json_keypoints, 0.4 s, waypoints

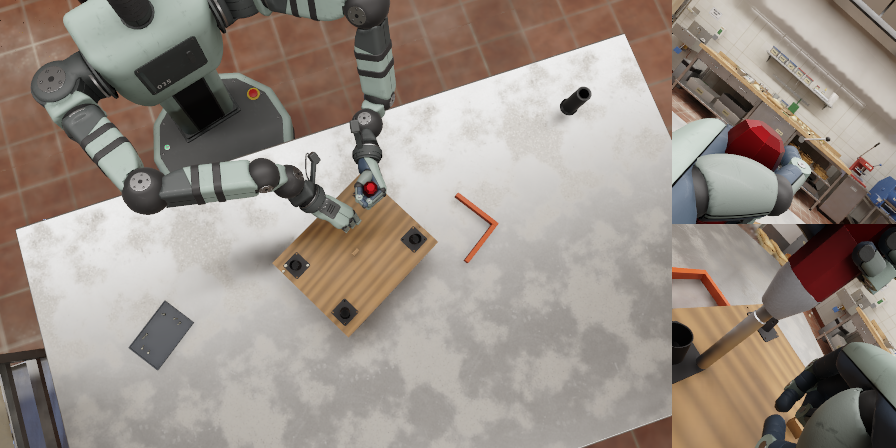R 593 144 167, 21 11 -97, 86 45 23, 0, tips 15 30 91, 15 49 92, 5 36 62, -8 33 55. L 600 159 294, 33 -94 10, -94 -34 -8, 0, tips 31 -55 86, 17 -29 61, 5 -28 60, -8 -25 56. Base. Camera 752 14 1418, -13 8 -99, 55 84 0
{"right": {"points": [568.2, 131.0, 283.6, 584.3, 139.4, 164.6, 601.5, 148.4, 169.2], "thumb": [14.5, 30.5, 90.7], "index": [15.2, 48.6, 91.8], "middle": [5.3, 36.1, 62.1], "ring": [-8.1, 33.5, 55.4]}, "left": {"points": [560.9, 271.4, 282.0, 590.9, 155.3, 293.0, 609.7, 162.0, 294.6], "thumb": [30.7, -54.7, 85.9], "index": [16.5, -28.8, 60.5], "middle": [4.6, -27.7, 60.0], "ring": [-7.5, -25.0, 55.7]}, "base": [0.0, 0.0, 0.000]}

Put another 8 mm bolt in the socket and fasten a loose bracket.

{"right": {"points": [569.4, 131.5, 283.4, 585.4, 139.7, 164.3, 602.6, 148.8, 168.9], "thumb": [14.6, 30.5, 90.7], "index": [15.0, 48.5, 91.7], "middle": [5.2, 36.1, 62.5], "ring": [-8.2, 33.8, 55.0]}, "left": {"points": [560.8, 271.3, 275.8, 590.9, 155.3, 287.1, 609.7, 162.0, 288.6], "thumb": [28.5, -60.8, 81.7], "index": [17.5, -37.8, 45.5], "middle": [4.5, -37.6, 49.1], "ring": [-8.3, -35.0, 42.8]}, "base": [0.0, -0.4, 0.000]}
